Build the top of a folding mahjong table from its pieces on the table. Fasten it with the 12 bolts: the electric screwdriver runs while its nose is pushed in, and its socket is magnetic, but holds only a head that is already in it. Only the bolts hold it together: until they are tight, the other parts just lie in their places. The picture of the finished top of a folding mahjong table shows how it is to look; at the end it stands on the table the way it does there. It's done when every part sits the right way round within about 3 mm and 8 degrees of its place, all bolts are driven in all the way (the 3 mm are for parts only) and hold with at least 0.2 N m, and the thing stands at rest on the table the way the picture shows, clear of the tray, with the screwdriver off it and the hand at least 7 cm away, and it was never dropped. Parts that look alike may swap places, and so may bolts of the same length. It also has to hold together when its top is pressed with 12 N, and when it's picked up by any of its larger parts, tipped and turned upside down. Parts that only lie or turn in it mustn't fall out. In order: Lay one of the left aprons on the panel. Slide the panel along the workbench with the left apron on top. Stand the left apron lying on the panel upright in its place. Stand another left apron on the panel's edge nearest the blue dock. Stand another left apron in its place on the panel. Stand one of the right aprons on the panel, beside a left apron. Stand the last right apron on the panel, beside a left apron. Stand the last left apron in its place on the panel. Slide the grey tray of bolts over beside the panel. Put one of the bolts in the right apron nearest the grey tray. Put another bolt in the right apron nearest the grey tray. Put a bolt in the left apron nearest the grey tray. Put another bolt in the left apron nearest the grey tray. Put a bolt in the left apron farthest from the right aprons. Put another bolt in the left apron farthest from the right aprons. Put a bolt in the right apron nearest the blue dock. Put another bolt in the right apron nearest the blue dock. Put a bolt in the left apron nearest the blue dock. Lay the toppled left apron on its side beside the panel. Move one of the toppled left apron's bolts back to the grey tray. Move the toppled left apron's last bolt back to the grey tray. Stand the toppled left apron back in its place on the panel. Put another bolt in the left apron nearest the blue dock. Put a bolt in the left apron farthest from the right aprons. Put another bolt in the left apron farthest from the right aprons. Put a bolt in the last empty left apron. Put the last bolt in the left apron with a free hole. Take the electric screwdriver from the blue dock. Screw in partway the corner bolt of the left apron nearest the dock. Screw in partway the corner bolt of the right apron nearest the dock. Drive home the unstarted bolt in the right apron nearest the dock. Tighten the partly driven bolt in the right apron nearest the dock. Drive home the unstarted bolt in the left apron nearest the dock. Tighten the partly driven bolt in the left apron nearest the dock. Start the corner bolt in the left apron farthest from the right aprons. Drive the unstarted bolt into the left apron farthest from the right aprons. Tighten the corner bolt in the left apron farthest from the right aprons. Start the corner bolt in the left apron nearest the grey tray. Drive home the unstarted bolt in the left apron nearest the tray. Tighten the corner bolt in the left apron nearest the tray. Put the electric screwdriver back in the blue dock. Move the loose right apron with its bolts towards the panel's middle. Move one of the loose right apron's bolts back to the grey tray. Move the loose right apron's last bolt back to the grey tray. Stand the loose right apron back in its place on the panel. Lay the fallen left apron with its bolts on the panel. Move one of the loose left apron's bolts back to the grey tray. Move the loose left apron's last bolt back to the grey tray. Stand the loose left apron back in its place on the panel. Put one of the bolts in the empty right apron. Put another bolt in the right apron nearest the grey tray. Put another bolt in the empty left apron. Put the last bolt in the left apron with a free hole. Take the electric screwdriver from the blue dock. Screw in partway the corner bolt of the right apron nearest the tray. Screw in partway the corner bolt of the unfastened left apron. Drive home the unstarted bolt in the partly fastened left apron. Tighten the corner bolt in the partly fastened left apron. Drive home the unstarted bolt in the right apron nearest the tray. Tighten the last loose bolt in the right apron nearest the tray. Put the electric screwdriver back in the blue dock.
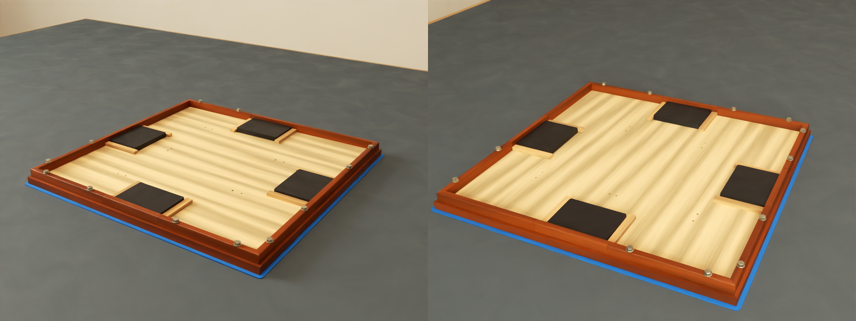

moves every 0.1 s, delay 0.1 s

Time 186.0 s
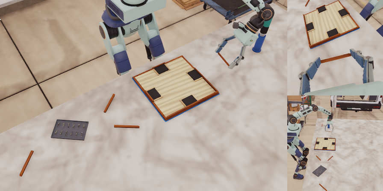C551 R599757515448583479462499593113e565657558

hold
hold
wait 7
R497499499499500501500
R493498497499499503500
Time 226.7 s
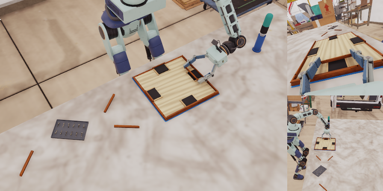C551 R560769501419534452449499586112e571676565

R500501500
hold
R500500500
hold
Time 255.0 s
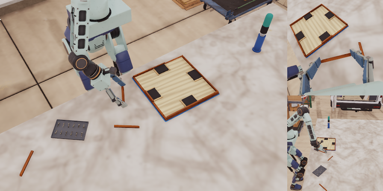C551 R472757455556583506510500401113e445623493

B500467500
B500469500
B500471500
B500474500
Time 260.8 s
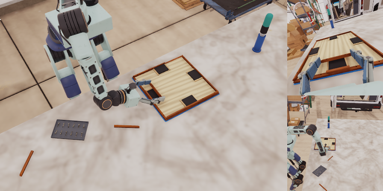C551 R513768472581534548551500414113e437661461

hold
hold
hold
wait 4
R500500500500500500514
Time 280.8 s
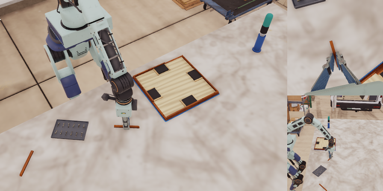C551 R480772426500600500504500600010e447636475

R500501500500500500495
R500501500500500500495
hold
hold
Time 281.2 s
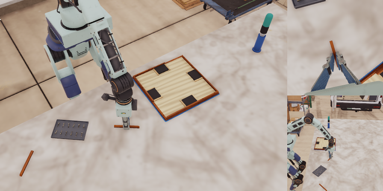C551 R480772426500600500504500600009e447636475

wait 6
R500500500
R500498500
R500495500
R501489502500501500500
R503484505500503500500
R510481513501508500500
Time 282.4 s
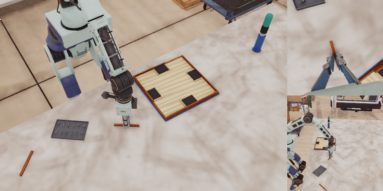C551 R481767427500600500506500600009e446633477

R516481523501515500500
R523484532500520501500
R528487539500524501500
R531491543500526500500
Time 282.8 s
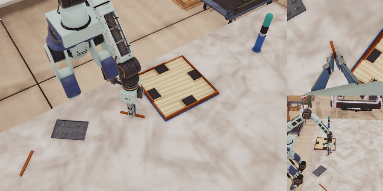C551 R488761438500600500529500596009e450627484

R531494543501527500500
R531497544501528500500
R531499544501527500500
R529504540500525500500
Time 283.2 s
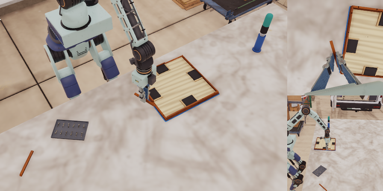C551 R503759459500600500568500573009e463622501

R526508536500523500500
R520514527500517500500
R512516517500510500500
R505515507501505500500
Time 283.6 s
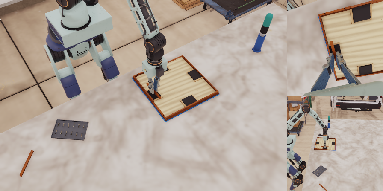C551 R512764471499600500585501553009e472624508

R502512502
R500508500
R500504500
hold
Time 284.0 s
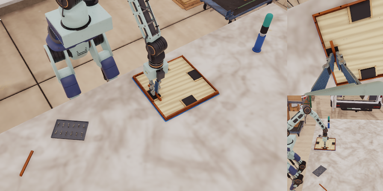C551 R512768472500600501586500552009e473627507

hold
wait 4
R500500500499500500515
R500500500499500500509
hold
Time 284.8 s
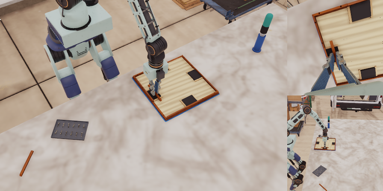C551 R512768472500600500586500552012e474627507

hold
R500500500
R500497500
R500493500500501500504
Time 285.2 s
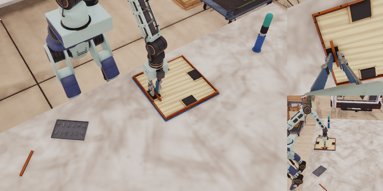C551 R512767472500600500586500552018e473626507

R500489500500504500500
R500488500500509500516
R500490501500517500500
R501495501500526500524
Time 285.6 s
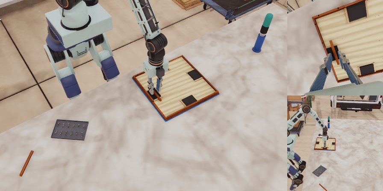C551 R512763472500600500589500546033e472624509

R501500501500532500500
R501503500499536500530
R502503500499538500500
R502503501499539500530
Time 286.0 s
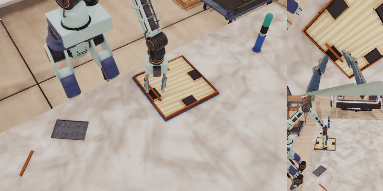C551 R512763472500600499600500502067e475624514

R501503501499538500500
R501504501499538500529
R502504501500537500500
R502505501500534500520
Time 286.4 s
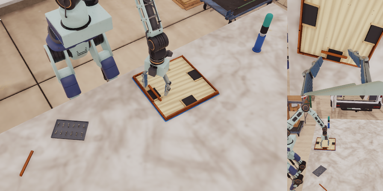C551 R513764472499600498584500446107e480627519

R501507501499528501500
R501508500499520501500
R500508500500510500500
R500506500500504500500
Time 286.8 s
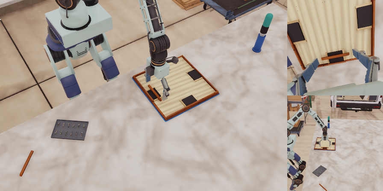C551 R514767473497600498554500416127e485631523

R500503500500501500500
R500501500500500500504
hold
hold
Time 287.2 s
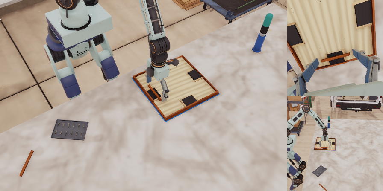C551 R513768472497600499551500414131e485632523

R500499500500499500497
hold
R500500500500500500500
hold
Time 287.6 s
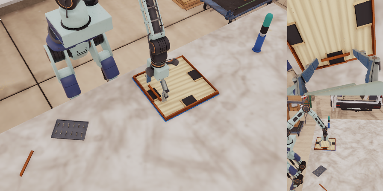C551 R513768472497600499552500414128e485632523

hold
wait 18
R500500500500500500503
R500502501500500500503
R500504501500500500494
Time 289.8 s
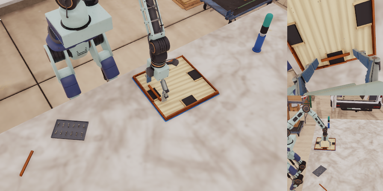C551 R514768472497600499552500414131e485632523

R500506501
R500507500
R500506500
R500504500
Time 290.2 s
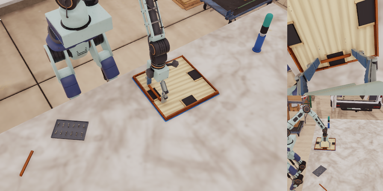C551 R513771473497600499552500414122e486633522

R500502500
R500501500500500500503
R500500500500500500503
R500500500500500500503
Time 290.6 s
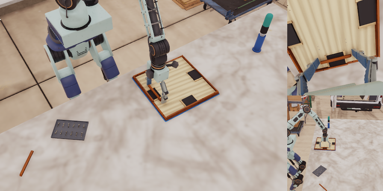C551 R513772473497600499552500414125e486634522

R500500500500500500496
hold
hold
hold
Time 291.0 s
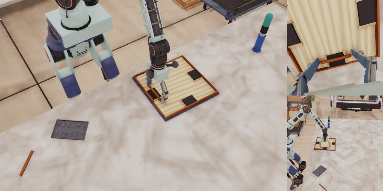C551 R513772473497600499552500414121e486634522

hold
R500500500500500500483
hold
hold
R499501501500500500500
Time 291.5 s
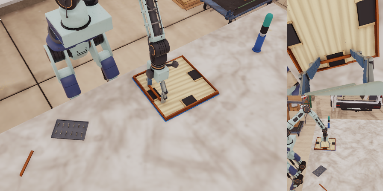C551 R514772473498600498552500414113e486634522

hold
hold
R500501500
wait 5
R500500500
R500497500
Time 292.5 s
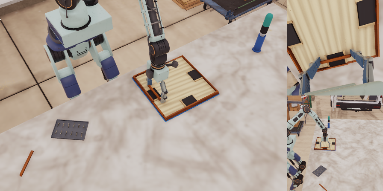C551 R513772473498600498552500414112e486633522

R500492500502500497500
R500487500504500493500
R500485500508500487500
R500485501512500481500
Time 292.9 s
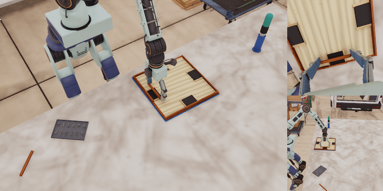C551 R514768473505600502552500414112e483630519

R500487500516500475500e452487445
R501490499518500471500e452501440
R502494499519500468500
R502497499519500468500
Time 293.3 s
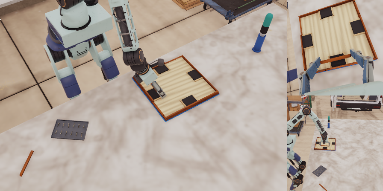C551 R514763473544585528552501415112e459627491

R501501499518501468500
R501504499518501469500
R501508499516501472500
R500512499513500477500
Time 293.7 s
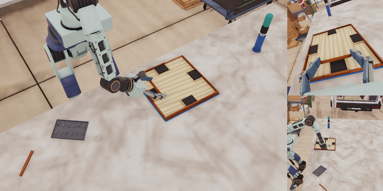C551 R514764473572554544552500414112e446641472

R500512500508500485500
R499511500504501493500
R500507501
R500504500
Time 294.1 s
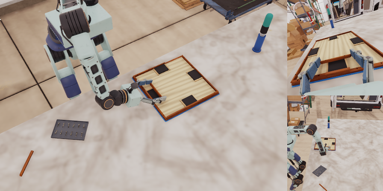C551 R514769473581534548551500414112e439661461

R500502500
R500501500500500500500
hold
hold
